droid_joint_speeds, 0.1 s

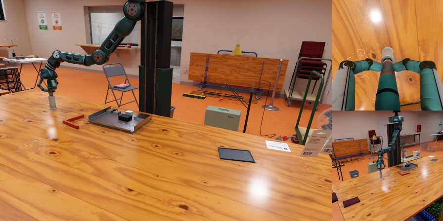R joints 54 32 63 17 -57 151, 423 -433 118, 0 -5 -100, -86 51 -3, 25, tips 0 -21 135, 18 11 134, -17 10 134. Torso joints 753. Base. Camera 986 975 494, -74 -58 -34, -63 78 5

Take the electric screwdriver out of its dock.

[0.00, 0.04, 0.41, -0.07, -0.44, 0.14, 0.94, 0.000, 0.000, 0.000, 0.000, 0.000, 0.000, 0.000, 0.000, 0.000, 0.000, 0.000, 0.000, 0.00]
